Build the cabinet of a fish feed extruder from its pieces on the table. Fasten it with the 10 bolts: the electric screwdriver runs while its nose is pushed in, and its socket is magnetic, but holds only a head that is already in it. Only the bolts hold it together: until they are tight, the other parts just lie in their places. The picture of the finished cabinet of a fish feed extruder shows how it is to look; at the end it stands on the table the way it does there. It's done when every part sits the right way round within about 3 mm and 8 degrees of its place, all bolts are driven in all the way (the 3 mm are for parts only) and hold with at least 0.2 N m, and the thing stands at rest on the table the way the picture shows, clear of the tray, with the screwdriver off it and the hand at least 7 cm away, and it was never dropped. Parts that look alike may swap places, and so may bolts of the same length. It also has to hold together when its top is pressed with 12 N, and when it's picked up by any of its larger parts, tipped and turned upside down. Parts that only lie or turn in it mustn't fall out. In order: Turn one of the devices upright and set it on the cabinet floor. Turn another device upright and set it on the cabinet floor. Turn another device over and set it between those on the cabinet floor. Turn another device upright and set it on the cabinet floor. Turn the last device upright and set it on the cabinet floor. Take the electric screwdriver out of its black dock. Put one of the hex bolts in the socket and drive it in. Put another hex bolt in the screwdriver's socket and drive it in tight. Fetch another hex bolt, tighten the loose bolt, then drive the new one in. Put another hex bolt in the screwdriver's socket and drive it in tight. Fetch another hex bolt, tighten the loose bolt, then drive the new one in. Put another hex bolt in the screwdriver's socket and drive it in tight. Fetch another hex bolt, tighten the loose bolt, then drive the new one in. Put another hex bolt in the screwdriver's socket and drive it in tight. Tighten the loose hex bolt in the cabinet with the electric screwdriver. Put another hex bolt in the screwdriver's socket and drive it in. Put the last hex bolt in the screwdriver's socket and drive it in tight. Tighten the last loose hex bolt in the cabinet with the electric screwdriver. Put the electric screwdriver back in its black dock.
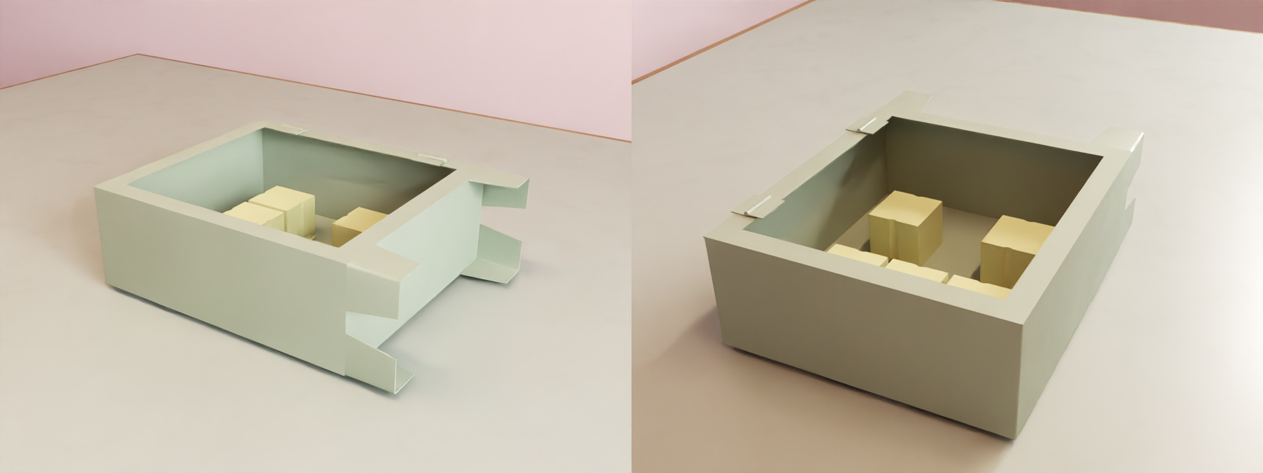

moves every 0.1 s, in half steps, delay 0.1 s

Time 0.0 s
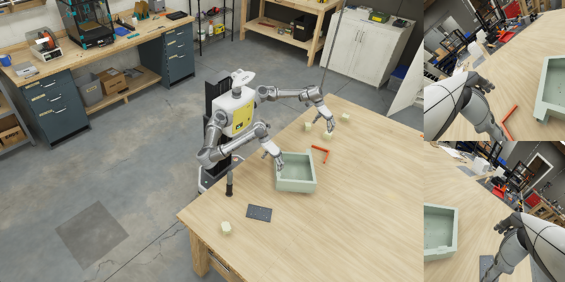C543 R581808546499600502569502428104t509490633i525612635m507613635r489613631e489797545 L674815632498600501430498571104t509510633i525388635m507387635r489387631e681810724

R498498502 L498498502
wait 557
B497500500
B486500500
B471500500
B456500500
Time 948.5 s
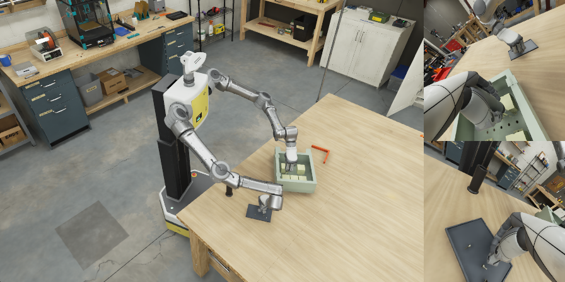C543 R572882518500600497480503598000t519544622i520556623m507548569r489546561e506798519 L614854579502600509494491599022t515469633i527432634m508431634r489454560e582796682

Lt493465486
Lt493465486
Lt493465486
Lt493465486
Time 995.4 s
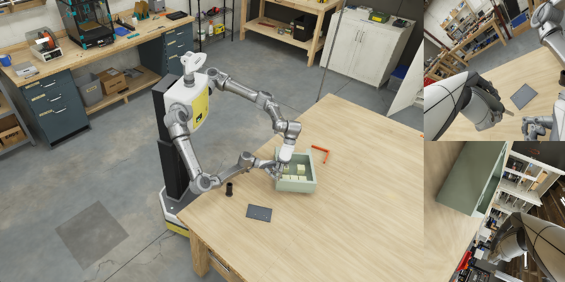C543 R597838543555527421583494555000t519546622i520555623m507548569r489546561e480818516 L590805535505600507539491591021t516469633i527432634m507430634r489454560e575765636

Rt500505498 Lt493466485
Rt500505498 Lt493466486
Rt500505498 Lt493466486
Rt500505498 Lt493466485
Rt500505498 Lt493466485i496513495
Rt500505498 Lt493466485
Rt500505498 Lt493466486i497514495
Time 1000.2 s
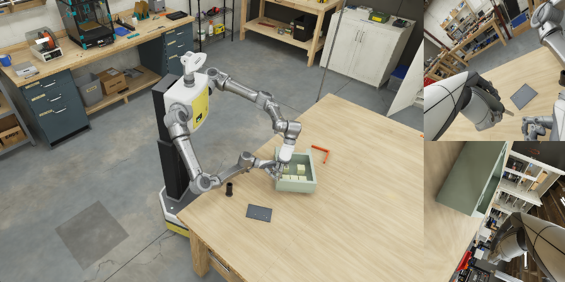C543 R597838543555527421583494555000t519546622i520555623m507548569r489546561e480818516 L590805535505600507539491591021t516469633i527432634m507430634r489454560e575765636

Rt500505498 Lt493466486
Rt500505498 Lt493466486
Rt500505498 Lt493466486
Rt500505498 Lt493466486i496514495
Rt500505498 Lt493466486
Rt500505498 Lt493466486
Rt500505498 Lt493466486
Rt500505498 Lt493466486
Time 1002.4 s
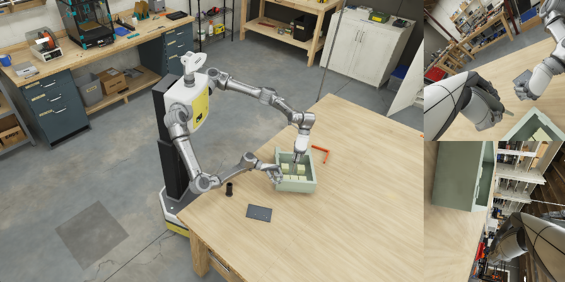C543 R596841536542544421591483539000t519545622i520554623m507548569r489546562e478821518 L614806554503600507530492595021t516469633i526432634m507431634r489454560e583766651

R486516457544542494500t499497500i499505501m500499508r500498507 L563532577502490498500t493466486
R484516459542544494500t500499500i500503501m500500506r500499507e505522528 L561528579502490498500t493466486
R482518463540546492500t499497500i499504500m499500505 L555528578500490498500t493466486
R481518465540546492500t500499500i500501500m499500502 L551530574500490498500t493466486
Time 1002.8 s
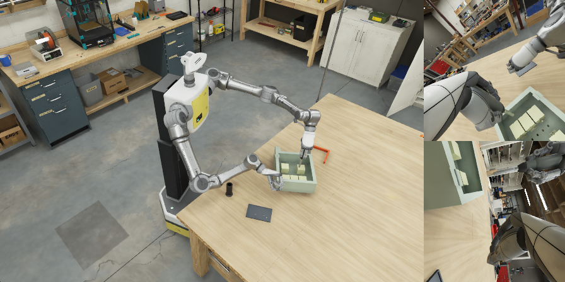C543 R592847525520571432596472499000t518544622i519558624m507547576r489544569e477827523 L630814571503600508522491597021t516469633i526432634m507431634r489454560e586769661

R479522467538548492500t499497500i499503500m500500502 L541536566502492500500t493466486
R477520467536548491500t500499500i500501500m500500502 L534540553502494500500t493466486
R475522469534550489500t500498500i500502500m500500502e513518535 L521548535500496498500t493466486
R475522471532552489500i500501500 L511554520500496498500t493466486
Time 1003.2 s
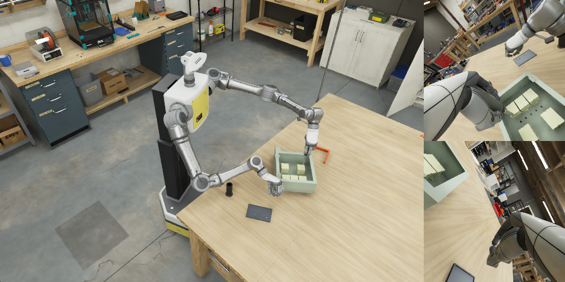C543 R588852519507585448589472464000t518541622i519560624m507547579r489544571e478832530 L639820583503600509516491598021t516469633i526432634m507431634r489454560e587773669

R473524473530552489500t500498500i500502500 L504558510t493466486
R471526475530552491500t500499500i500501500 L500558504t493466486
R469526477528554491500t500499500 L496556502t493466486
R469524479524556491500 L496552502t493466486
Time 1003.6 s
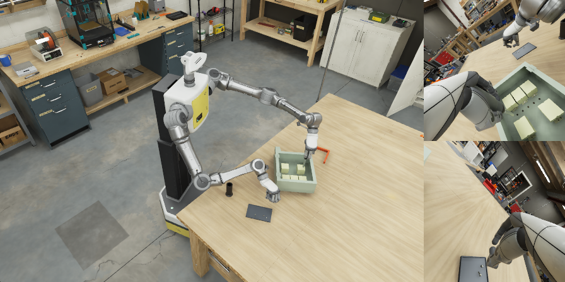C543 R582859513498596473564480426000t518539622i519562624m507547580r489544571e480836538 L642834587503600509514491599021t516469633i526432634m507431634r489454560e586779669

R467524481520558491500t500499500i499501500e523506533 L496544502t493466486
R467524481520558491500 L494536502t493466486
R467526483518556493500t500499500 L496524502t493466485
R469530485514554495500 L496514502t493466485
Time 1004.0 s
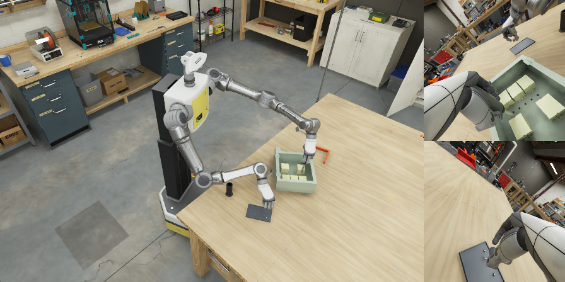C543 R575865510498600491528492404000t518539622i519563624m507547580r489544571e482838545 L642845587503600509514491599021t516469633i526432634m507431634r489454560e584784666

R472532489510546496500 L496506504t493466486
R478530491508536498500 Lt493466486
R486526495504524498500 Lt493466485
R492520498502512500500 L496494502t493466485
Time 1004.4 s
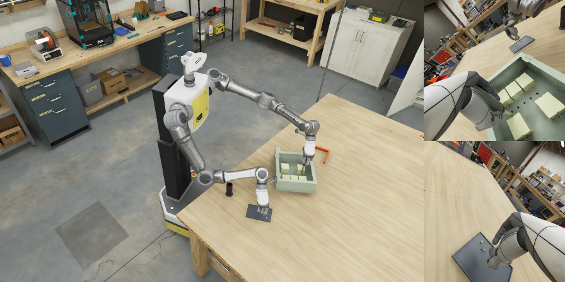C543 R569872508500600501495501400001t518538622i519563624m507547580r489544571e485839551 L642848587503600509514491599021t516469633i526432634m507431634r489454560e583785666

R494512500500504500500 Lt493466485
Lt493466485
Lt493466485
Lt493466485
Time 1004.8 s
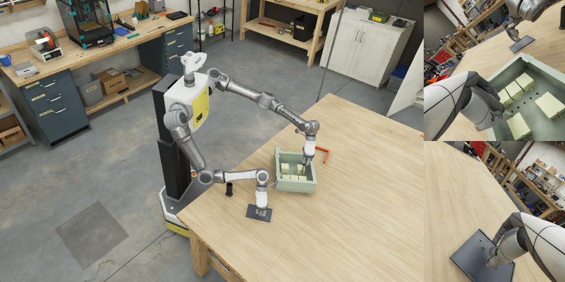C543 R568876508501600502490502401001t518538622i519563624m507547580r489544571e486839552 L642848587503600509514491599021t516469633i526432634m507431634r489454560e583785666

Lt493466485
Lt493466485
Lt493466485
Lt493466485
Lt493466485
Lt493466485
Lt493466485
Lt493466485
Lt493466485
Lt493466485
Lt493466485
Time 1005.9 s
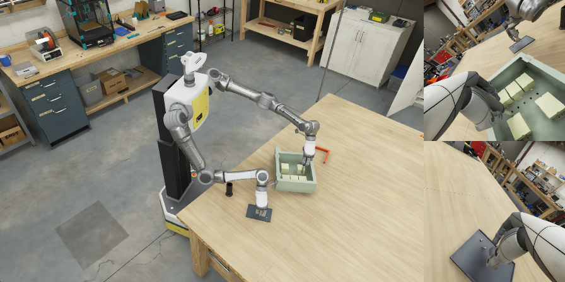C543 R568876508501600502490502401001t518538622i519563624m507547580r489544571e486839552 L642848587503600509514491599021t516469633i526432634m507431634r489454560e583785665

Lt493466485
Lt493466485
Lt493466485
Lt493466485
Lt493466485
Lt493466485
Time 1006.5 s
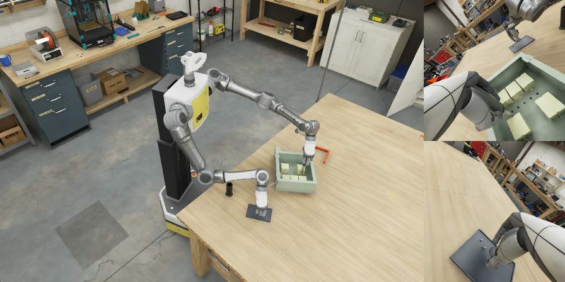C543 R568876508501600502490502401001t518538622i519563624m507547580r489544571e486839552 L642848587503600509514491599021t516469633i526432634m507431634r489454560e583785665

Lt493466485
Lt493466485
Lt493466485
Lt493466485
Lt493466485
Lt493466485
Lt493466485
Lt493466485
Lt493466485
Lt493466485
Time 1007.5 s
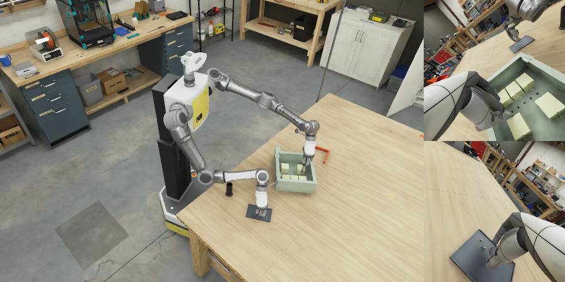C543 R568876508501600502490502401001t518538622i519563624m507547580r489544571e486839552 L642848587503600509514491599021t516469633i526432634m507431634r489454560e583785665

Lt493466485
Lt493466485
Lt493466485
Lt493466485
Lt493466485
Lt493466485
Lt493466485
Lt493466485
Lt493466485
Lt492466485
Lt492466485
Lt492466485
Lt492466485
Lt492466485
Lt492466485
Lt492466485
Lt492466485
Lt492466485
Lt492466485
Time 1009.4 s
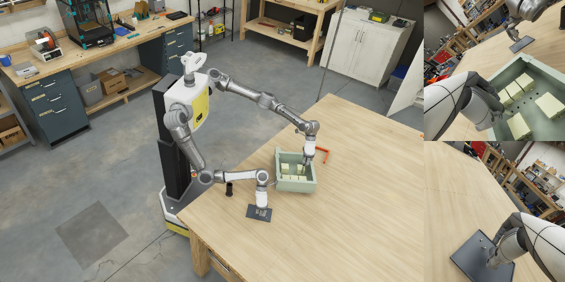C543 R568876508501600502490502401001t518538622i519563624m507547580r489544571e486839552 L642848587503600509514491599021t516469633i526432634m507431634r489454560e583785665

Lt492466485
Lt492466485
Lt492466485
Lt492466485
Lt492466485
Lt492466485
Lt492466485
Lt492466485
Lt492466485
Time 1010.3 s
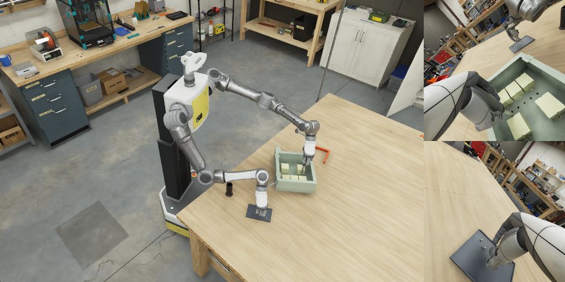C543 R568876508501600502490502401001t518538622i519563624m507547580r489544571e486839552 L642848587503600509514491599021t516469633i526432634m507431634r489454560e583785665

Lt492466485
Lt492466485
Lt492466485
Lt492466485
Lt492466485
Lt492466485
Lt492466485
Lt492466485
Lt492466485
Lt492466485
Lt492466485
Lt492466485
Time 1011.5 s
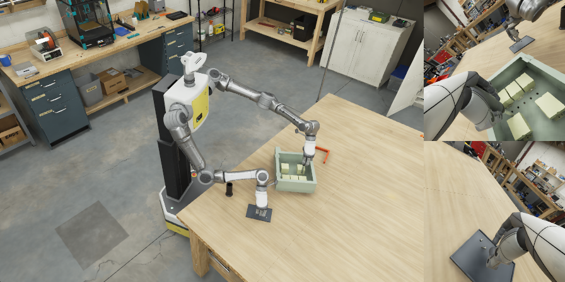C543 R568876508501600502490502401001t518538622i519563624m507547580r489544571e486839552 L642848587503600509514491599021t516469633i527432634m507430634r489454560e583785665

Lt492466485i498514495
Lt492466485
Lt492466485
Lt492466486i497513496
Lt492466486
Lt492466486
Lt492466485
Lt492466485
Lt492466485
Lt492466485
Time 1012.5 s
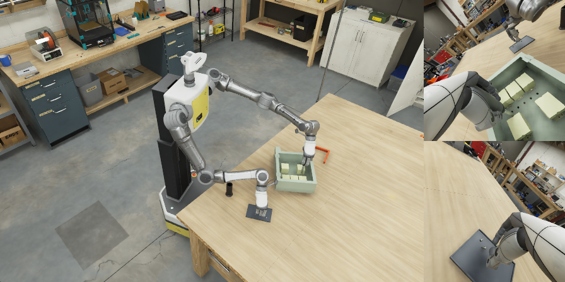C543 R568876508501600502490502401001t518538622i519563624m507547580r489544571e486839552 L642848587503600509514491599021t516469633i527432634m507430634r489454560e583785665

Lt492466485
Lt492466485
Lt492466485
Lt492466485
Lt492466485
Lt492466485
Lt492466485
Lt492466485
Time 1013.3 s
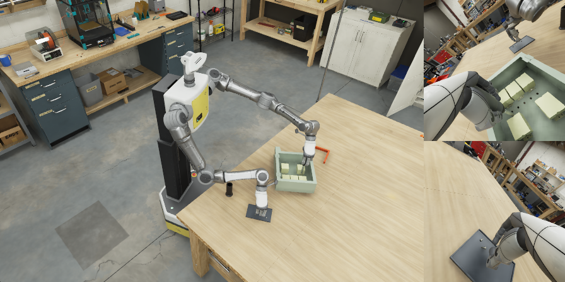C543 R568876508501600502490502401001t518538622i519563624m507547580r489544571e486839552 L642848587503600509514491599021t516469633i527432634m507430634r489454560e583785665

Lt492466485
Lt492466485
Lt492466485
Lt492466485
Lt492466485
Lt492466485
Lt493466485
Lt493466485
Lt493466485
Lt493466485
Lt493466485i496513495
Lt493466485
Lt493466485
Lt493466486i497514495
Lt493466486
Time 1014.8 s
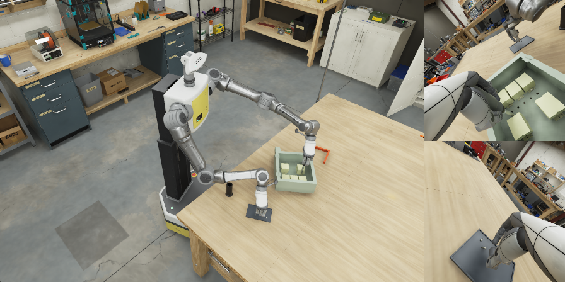C543 R568876508501600502490502401001t518538622i519563624m507547580r489544571e486839552 L642848587503600509514491599021t516469633i526432634m507430634r489454560e583785665

Lt493466486
Lt493466486
Lt493466485
Lt493466485
Lt493466486
Lt493466486
Lt493466485
Lt493466485
Lt493466486
Lt493466486
Lt493466485
Lt493466485
Lt493466485
Lt493466486
Lt493466486
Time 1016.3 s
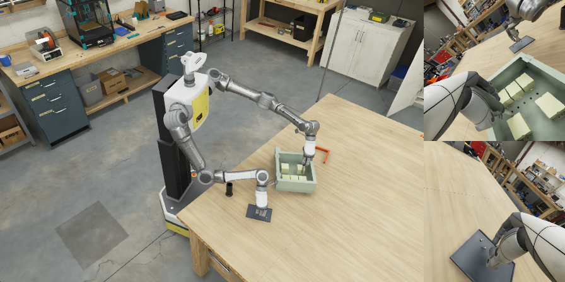C543 R568876508501600502490502401001t518538622i519563624m507547580r489544571e486839552 L642848587503600509514491599021t516469633i526432634m507430634r489454560e583785665

Lt493466485
Lt492466485
Lt492466485
Lt493466486
Lt493466486
Lt492466485m500517492
Lt492466485
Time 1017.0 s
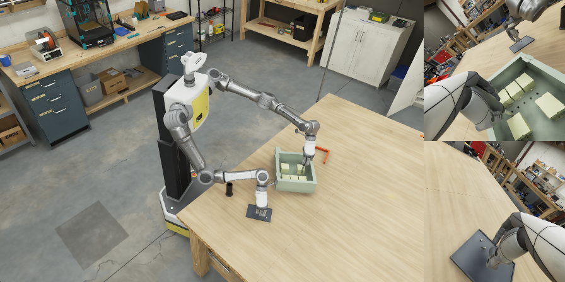C543 R568876508501600502490502401001t518538622i519563624m507547580r489544571e486839552 L642848587503600509514491599021t516469633i527432634m507430634r489454560e583785665

Lt493466485
Lt493466485
Lt493466485
Lt493466485
Lt493466485
R500502500 L496498504t493466485
R506512500 L496502508t493466485
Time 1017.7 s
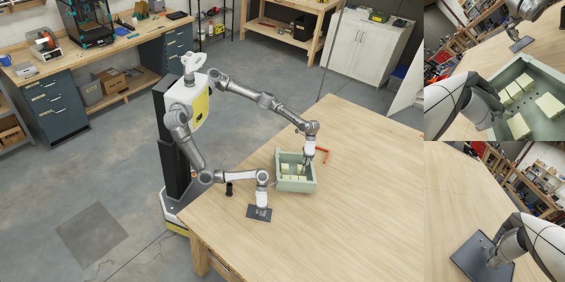C543 R568876508501600502490502401001t518538622i519563624m507547580r489544571e486839552 L642848587503600509514491599021t516469633i527432634m508430634r489454560e583785665

R510524500 L494508510t493466485
R512528498 L494510508t493466485
R510528498 L496508504502500500500t493466485
R504520498 L496502502t493466485
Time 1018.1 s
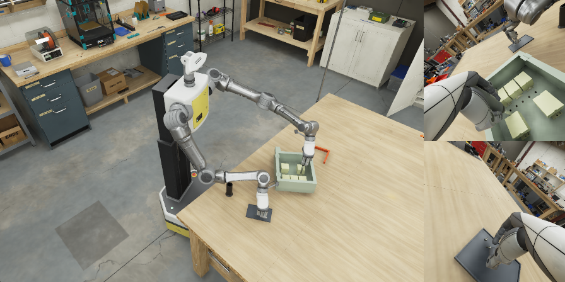C543 R571880507500600502490502401001t518538622i519563624m507547580r489544571e487839552 L642850588503600509514491599021t516469633i527432634m508430634r489454560e583787667

R500514500 L496498502t493466485
R498508502 Lt493466485
R498506504 Lt493466486
Ri500501501 L496498502t493466486
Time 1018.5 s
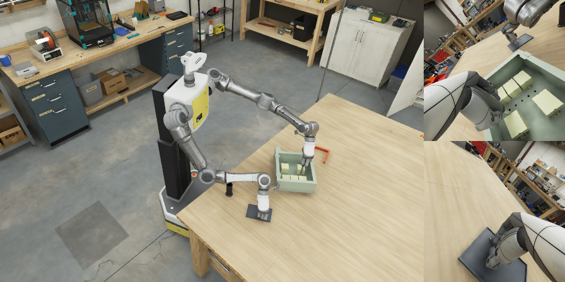C543 R572883507501600502490502401001t518538622i519563623m507547580r489544571e488838553 L642851588503599510514490598021t516469633i527432634m508430634r489454560e583787666

L496498502t493466486
Lt493466485
L494496502t493466485
Lt493466486
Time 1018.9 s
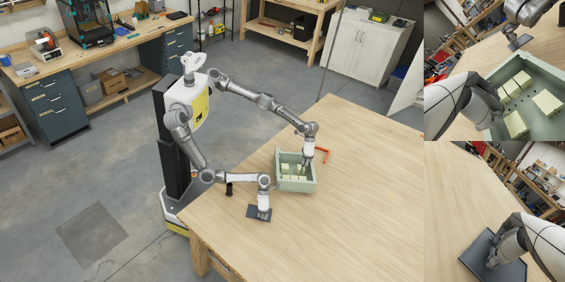C543 R572883507501600501490501401000t518538622i519563623m507547580r489544571e488839553 L641851588503600509514490598021t516469633i527432634m508430634r489454560e583787665

Ri499502502 L494496500t493466486
Lt493466486
L496496498t493466485i497513495
L498496500t493466485
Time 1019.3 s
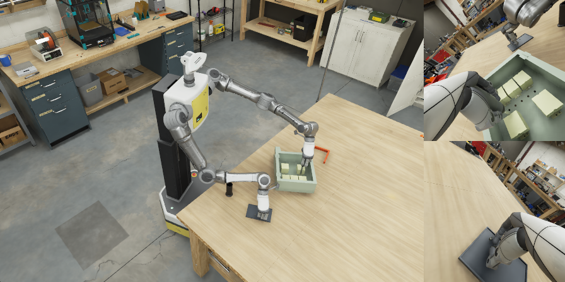C543 R572883507501600501490501401001t518538622i519563623m507547580r489544571e488839553 L641851588503599510514490598021t516469633i527432634m508430634r489454560e583787666

L500496500t493466486
Ri499502502 L500496502t493466486
L498496504t493466486
L496496506t493466486
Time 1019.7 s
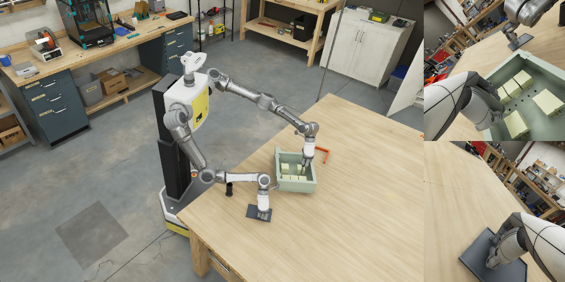C543 R572883507501600501490501401001t518538622i519563623m507547580r489544571e488839553 L642851588503599510514490598021t516469633i527432634m508430634r489454560e583787664

L494498506t493466486
Ri499503503 Lt493466486
L494498502t493466486
L496498502t493466486
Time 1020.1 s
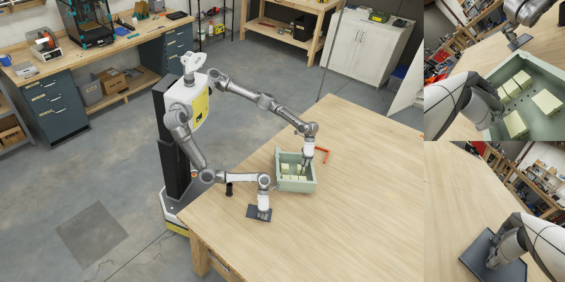C543 R572883507501600501490501401001t518538622i519563623m507547580r489544571e488839553 L641852588503600509514490598021t516469633i527432634m508430634r489454560e583787666

L496500500t493466486
Lt493466486
Lt493466486
L496496502t493466486
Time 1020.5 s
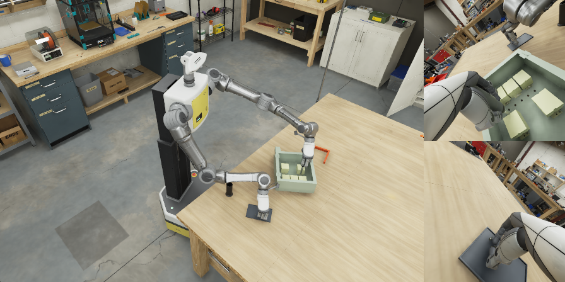C543 R572883507501600501490501401001t518538622i519563624m507547580r489544571e488839553 L641852588503600509514490598021t516469633i527432634m508430634r489454560e583787665

Ri499504502 Lt493466486
Lt493466486
Lt493466486
Rt500501500i499501502 Lt493466486i497513496
Ri500500501 L496498502t493466486
Rt500504499i500497499m500500498r500500499 L496502502t493466486
R496504502t500505498i501495498m500500496r500500497 L496506502t493466485
L496510502t493466486
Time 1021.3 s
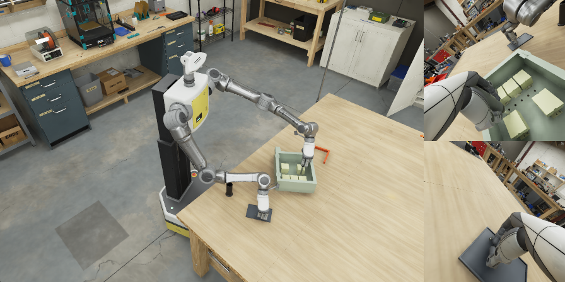C543 R572883507501600501490502401000t518541622i519561623m507547579r489544571e488839553 L642852588503600509514490598021t516469633i527432634m508430634r489454560e583787665

R498502502t500503499i500497499m500500497r500500497 L496510502t493466486
Rt500502500i500498500m500500497r500500497 L496510504t493466486
Rt500502500m500500497r500500497 L496508504t493466486
Rt500502500m500500497r500501497 Lt493466486
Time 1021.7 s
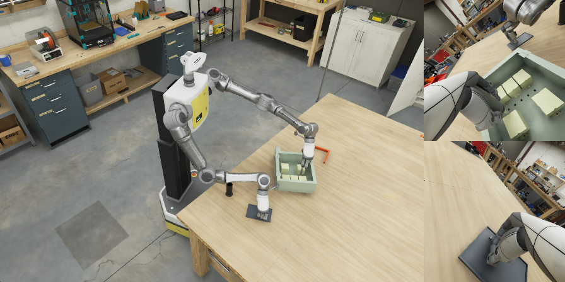C543 R571884507501600502490502401000t519544621i520557621m507547574r489544566e488839553 L642853588503600509514490598021t516469633i527432634m508430634r489454560e582788664

Rt500502500i500498500m500500497r500501497 Lt493466486
Rm500500497r500501497 Lt493466486
Rm500501497 Lt493466486
Rt500503499r500501498 Lt493466486
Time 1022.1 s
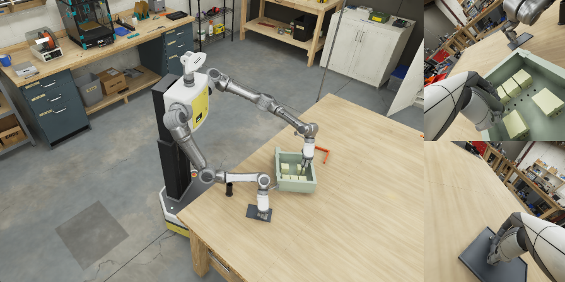C543 R571884507501600502490502401000t519544621i520557622m507547570r489545562e488839553 L642853588503599509514490598021t516469633i527432634m508430634r489454560e582788664

Rt500503499i500498499 Lt493466486
Rt500503499 Lt493466486
Rt500503499 Lt493466486
Rt500503499 L496504504t493466486
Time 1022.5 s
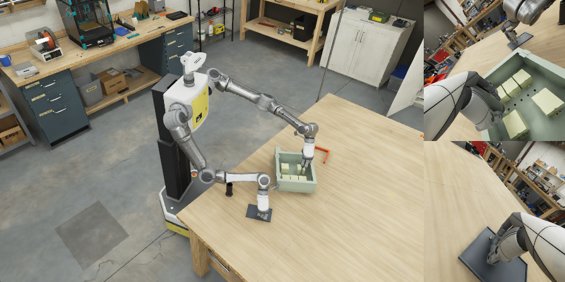C543 R571884507501600502490502401000t519544621i520557622m507548569r489546561e488839553 L642853588503599509514490598021t516469633i527432634m508430634r489454560e582788664

Rt500503499 L496498504t493466486e502492494
Rt500502499e502496492 L496490504t493466486
L496484504t493466486
L496482502t493466485m498518491
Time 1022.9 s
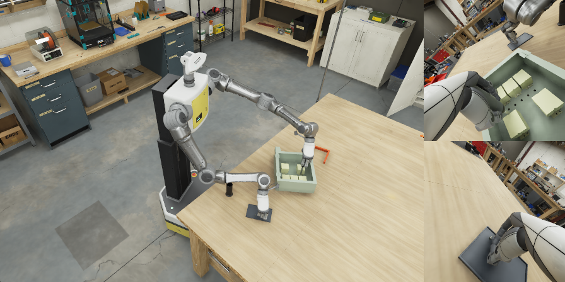C543 R571884507501600502490502401000t519544621i520557622m507548569r489546561e488839552 L642853588503599510514490598022t516469633i527432634m508430634r489454560e583787665

Rt500503500 L494482502t493466486
Rt500503500 L494488502t493466486
R496498502 Lt493466486
R496496500t500502499 Lt493466486
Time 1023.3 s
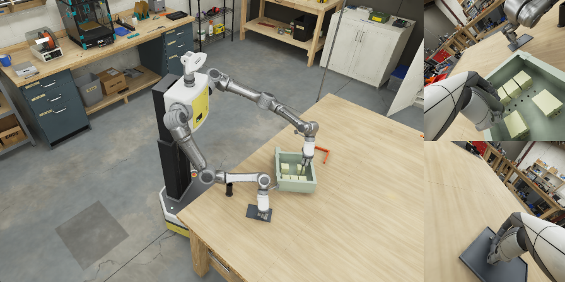C543 R572884507501600502490502401000t519545621i520557622m507548569r489546561e488839552 L641851588503599510514490598021t516469633i527432634m507430634r489454560e583786666

R498492500t500502499i501496499 Lt493466486
R498488500t500502499 Lt493466486
R498488502t500503499 Lt493466486
Rt500504499 Lt493466486
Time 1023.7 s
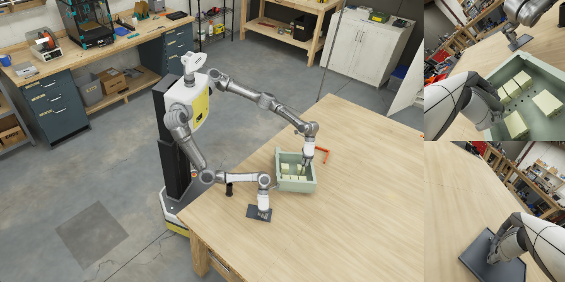C543 R572882507501600502490502401000t519544621i520557622m507548569r489546561e488839552 L641851588503599510514490598021t516469633i527432634m507430634r489454560e583786666

Rt500504499 Lt493466486
Rt500504499 Lt493466486
Lt493466486
Lt493466486
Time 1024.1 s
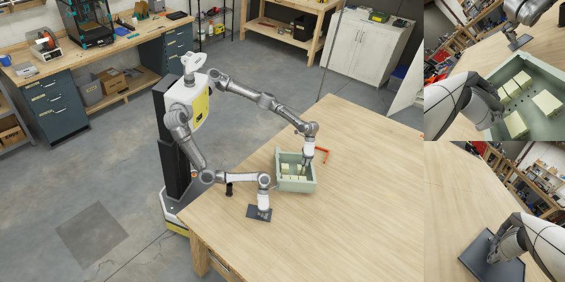C543 R571882507501600502490502401000t519545622i520557623m507548569r489546561e488838552 L641851588503599510514490598021t516469633i527432634m507430634r489454560e583786666

Rt500503498i500496498 Lt493466486
Lt493466486
Lt493466486
Lt493466486
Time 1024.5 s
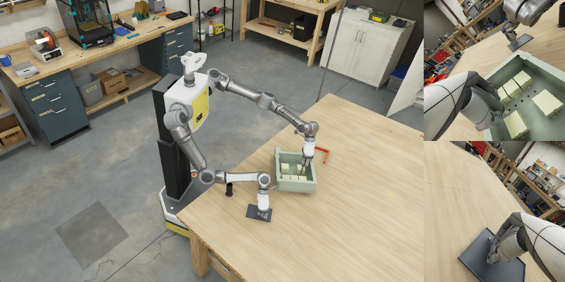C543 R571882507501600502490502401000t519544622i520557623m507548569r489546561e488838552 L641851588503599510514490598021t516469633i527432634m507430634r489454560e583786666

Rt500504499 Lt493466486
Rt500504499 Lt493466486
Lt493466486
Lt493466486
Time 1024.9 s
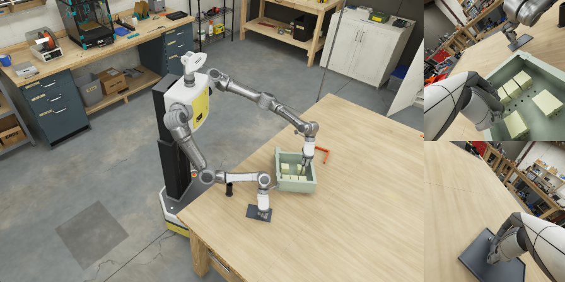C543 R571882507501600502490502401000t519545622i520557623m507548569r489546561e488838552 L641851588503599510514490598021t516469633i527432634m507430634r489454560e583786666

Lt493466486
Lt493466486
Lt493466486
Lt493466486
Lt493466486
Lt493466486
Rt500504498 Lt493466486
Rt500504498 Lt493466486
Rt500504498 Lt493466486
Rt500504498 Lt493466486
Lt493466486
Lt493466486
